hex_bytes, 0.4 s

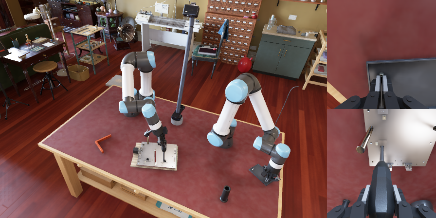R 21 1040 994, 34 94 -3, 9 0 100, 32. L 706 1224 859, 0 100 0, -46 0 89, 2. Camera 1252, 1 61 79, 100 -2 0

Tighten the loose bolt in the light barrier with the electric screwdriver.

800800800800800800BD38007FF80B800800800FFA
